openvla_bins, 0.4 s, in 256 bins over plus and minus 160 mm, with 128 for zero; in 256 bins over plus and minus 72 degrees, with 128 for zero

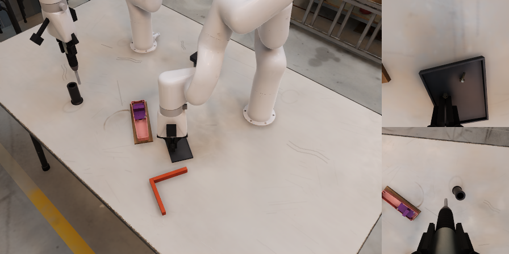R -413 -268 1167, -1 65 76, -80 -46 39, 30. L -64 61 1231, 0 77 63, 100 -1 2, 2. Camera 1001, 1 -65 -76

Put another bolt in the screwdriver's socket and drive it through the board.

150 135 117 128 135 136 0 123 118 109 129 126 127 1
